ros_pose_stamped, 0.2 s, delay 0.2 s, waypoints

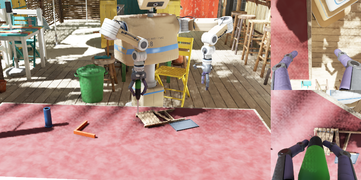R 292 -233 157, 0 -3 -100, 12 99 -2, 35, tips 0 -26 145, 0 26 146. L 345 235 151, 0 0 -100, -89 45 0, 100, tips 0 58 146, 0 -58 147. Base. Camera 1710 -998 828, -82 43 -37, 46 89 0
right_pose: {position: {x: 0.2921, y: -0.2331, z: 0.1573}, orientation: {x: 0.061, y: 0.998, z: -0.013, w: 0.002}}
right_gripper: {position: 0.0352}
right_thumb: {thumb_x: 0.0000, thumb_y: -0.0262, thumb_z: 0.1453}
right_index: {index_x: 0.0000, index_y: 0.0256, index_z: 0.1461}
left_pose: {position: {x: 0.3448, y: 0.2354, z: 0.1512}, orientation: {x: -0.524, y: 0.852, z: 0.000, w: 0.000}}
left_gripper: {position: 0.0996}
left_thumb: {thumb_x: 0.0000, thumb_y: 0.0585, thumb_z: 0.1464}
left_index: {index_x: 0.0000, index_y: -0.0577, index_z: 0.1469}
base: {forward: 0.0000, left: 0.0000, turn_left: 0.000}

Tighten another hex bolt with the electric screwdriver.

right_pose: {position: {x: 0.2895, y: -0.2333, z: 0.1561}, orientation: {x: 0.061, y: 0.998, z: -0.012, w: 0.003}}
right_thumb: {thumb_x: 0.0000, thumb_y: -0.0261, thumb_z: 0.1452}
right_index: {index_x: 0.0000, index_y: 0.0257, index_z: 0.1461}
left_pose: {position: {x: 0.3446, y: 0.2349, z: 0.1514}, orientation: {x: -0.524, y: 0.852, z: 0.001, w: 0.001}}
left_gripper: {position: 0.0998}
left_thumb: {thumb_x: 0.0000, thumb_y: 0.0586, thumb_z: 0.1464}
left_index: {index_x: 0.0000, index_y: -0.0580, index_z: 0.1469}
